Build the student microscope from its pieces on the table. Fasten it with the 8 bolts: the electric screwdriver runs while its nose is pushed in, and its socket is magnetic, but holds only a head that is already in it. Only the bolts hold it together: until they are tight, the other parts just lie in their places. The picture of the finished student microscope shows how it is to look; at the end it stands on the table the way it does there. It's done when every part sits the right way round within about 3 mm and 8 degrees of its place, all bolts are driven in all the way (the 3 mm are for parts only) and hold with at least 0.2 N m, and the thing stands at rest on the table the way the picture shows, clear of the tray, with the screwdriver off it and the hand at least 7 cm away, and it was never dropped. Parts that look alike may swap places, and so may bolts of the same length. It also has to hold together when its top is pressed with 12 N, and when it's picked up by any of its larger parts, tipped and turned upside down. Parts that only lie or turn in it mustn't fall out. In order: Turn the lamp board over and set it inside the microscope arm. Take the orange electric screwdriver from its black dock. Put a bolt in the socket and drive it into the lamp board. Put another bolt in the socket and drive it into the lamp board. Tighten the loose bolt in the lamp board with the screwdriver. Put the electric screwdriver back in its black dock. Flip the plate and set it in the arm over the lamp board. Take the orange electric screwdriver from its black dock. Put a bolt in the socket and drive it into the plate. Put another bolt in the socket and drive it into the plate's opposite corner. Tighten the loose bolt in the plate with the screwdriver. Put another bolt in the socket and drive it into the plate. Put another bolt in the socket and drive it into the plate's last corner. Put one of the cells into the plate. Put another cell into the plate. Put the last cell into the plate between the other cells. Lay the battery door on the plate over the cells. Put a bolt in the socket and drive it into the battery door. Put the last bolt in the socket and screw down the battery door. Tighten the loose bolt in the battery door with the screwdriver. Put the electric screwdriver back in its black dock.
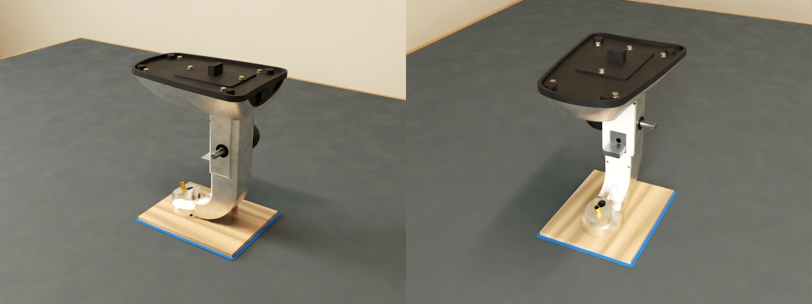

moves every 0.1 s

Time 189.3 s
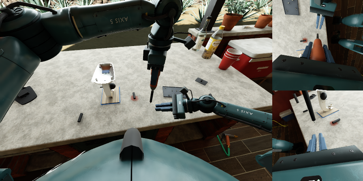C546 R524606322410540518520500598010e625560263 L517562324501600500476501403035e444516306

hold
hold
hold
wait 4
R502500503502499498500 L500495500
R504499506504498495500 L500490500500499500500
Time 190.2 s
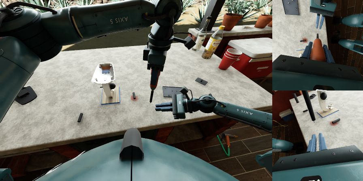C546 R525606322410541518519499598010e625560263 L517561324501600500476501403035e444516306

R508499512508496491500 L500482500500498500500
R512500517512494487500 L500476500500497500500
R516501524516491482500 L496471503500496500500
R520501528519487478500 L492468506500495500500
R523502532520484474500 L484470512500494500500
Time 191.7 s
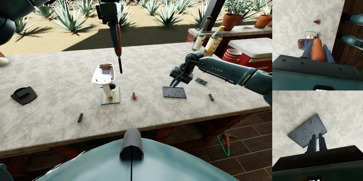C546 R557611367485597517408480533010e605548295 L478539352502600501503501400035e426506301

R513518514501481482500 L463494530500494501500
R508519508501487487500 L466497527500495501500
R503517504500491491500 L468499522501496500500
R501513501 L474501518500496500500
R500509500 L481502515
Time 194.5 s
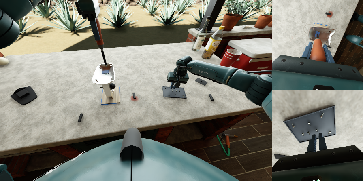C546 R561621372502599517401500511010e597550300 L457539367501600501514500401035e427507302

hold
hold
L501501500
L501503500
L501505500
L501505500
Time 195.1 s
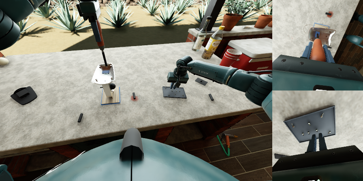C546 R561621372502599517401500511010e597550300 L458540367501600501514500401035e427508302

L501505500
L500505500
L500505500
L500505500
L501505500
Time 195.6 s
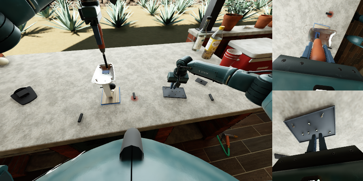C546 R561621372502599517401500511010e597550300 L458544368501600501514500401035e426509302

L501505499
L500504500
L500503500
L500502500
L500502500
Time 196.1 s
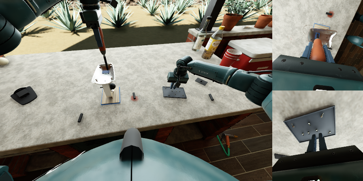C546 R561621372502599517401500511010e597550300 L458546368501600501514500401035e425511303

L500502500
hold
L500501499
L500501500
L500502500
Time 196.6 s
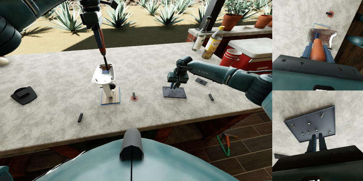C546 R561621372502599517401500511010e597550300 L458547368501600501514500401035e424511303

hold
L500499500
hold
hold
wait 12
L500498499
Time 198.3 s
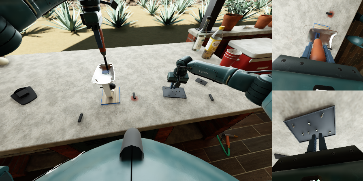C546 R561621372502599517401500511010e597550300 L458547368501600501514500401035e424511303

L500497499
L501497499
L503498500500500501500
hold
L502499500
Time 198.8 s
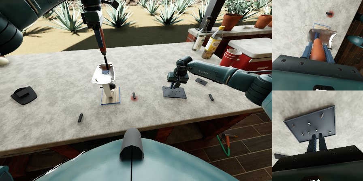C546 R561621372502599517401500511010e597550300 L459546368501600501514500401035e425511303

hold
L501500499
L500501500
L500502500
L500502500
L500499500
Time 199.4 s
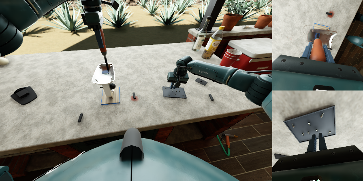C546 R561621372502599517401500511010e597550300 L459547368501600501514501401035e425511303

hold
L500499500
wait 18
L500500500
hold
L500501499
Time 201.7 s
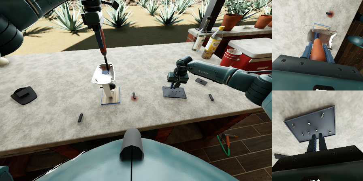C546 R561621372502599517401500511010e597550300 L459547368501600501514500401035e425511303

hold
hold
L500500500
L500500501
hold
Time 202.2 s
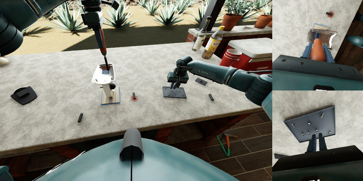C546 R561621372502599517401500511010e597550300 L459547368501600500514500401035e425511303

hold
L499500500
L499500499
hold
L501500499
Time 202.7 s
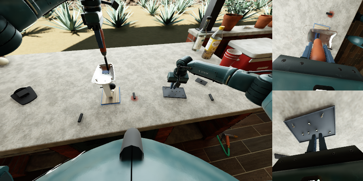C546 R561621372502599517401500511010e597550300 L459547368501600501514501401035e425511303

L501500499500500500500
hold
L500500500
hold
L499499500
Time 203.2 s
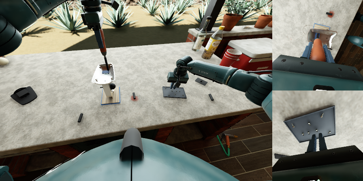C546 R561621372502599517401500511010e597550300 L459547368501600501514501401035e425511303

hold
L500500500
hold
hold
hold
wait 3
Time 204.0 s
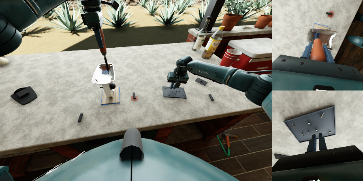C546 R561621372502599517401500511010e597550300 L459547368501600501514501401035e425511303

Le499507502
hold
hold
hold
hold
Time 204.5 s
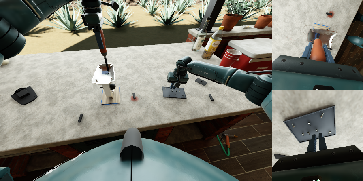C546 R561621372502599517401500511010e597550300 L459548367501600501514501401035e424514303

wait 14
L499499500
L499500500
L499500499
hold
L501500499
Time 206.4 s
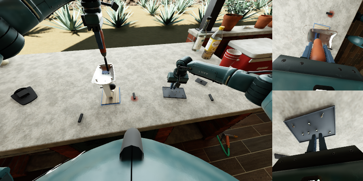C546 R561621372502599517401500511010e597550300 L459548367501600501514501401035e424514303

hold
L502501500
L501501501
L500501501
L498500501
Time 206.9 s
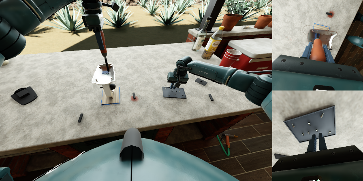C546 R561621372502599517401500511010e597550300 L459549368501600501514501401035e424514303

hold
L498501500
L499500498
L500500498
L501500499
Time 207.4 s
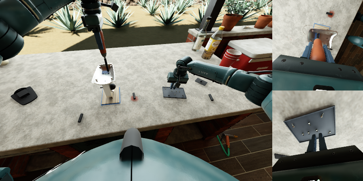C546 R561621372502599517401500511010e597550300 L458549367501600501514501401035e423514303

L502500500
L502500501
hold
L500499502
hold
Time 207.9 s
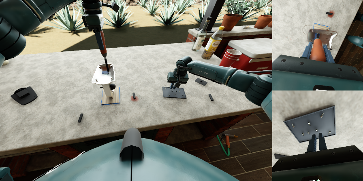C546 R561621372502599517401500511010e597550300 L459549368500600501514500401035e425514304

L498500501
L498500499
hold
L500500498
L501500499
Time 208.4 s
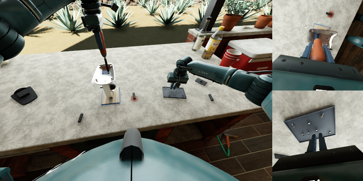C546 R561621372502599517401500511010e597550300 L458549367501600501514501401035e423514303

hold
L501500500
L501500501
hold
L500500501
